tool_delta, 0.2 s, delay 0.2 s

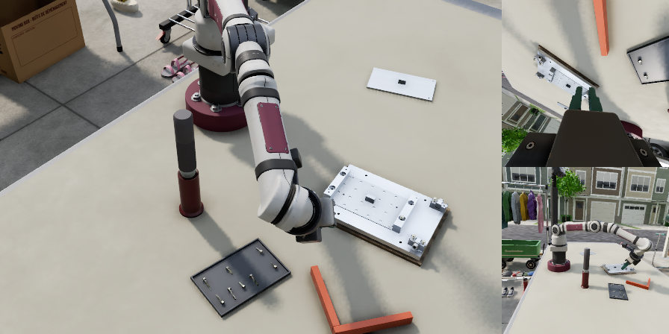R 131 727 628, 35 77 53, -94 32 14, 12. Camera 821, 1 69 72, 100 -1 0

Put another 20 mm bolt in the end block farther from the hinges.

R518558472469531462500
